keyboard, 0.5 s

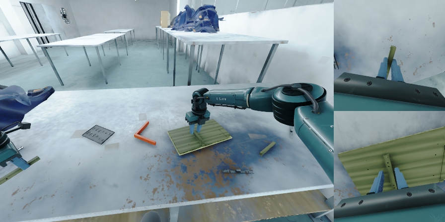R 150 470 490, 0 100 0, 94 0 35, 30. L -549 446 278, 1 100 6, 84 2 -55, 12. Base. Camera 1273, 0 57 82, 100 0 0

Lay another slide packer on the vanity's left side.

R> a73 r52 s40 i7 e1 j20 x1 L> d101 r19 w17 i8 e42 j1 x11
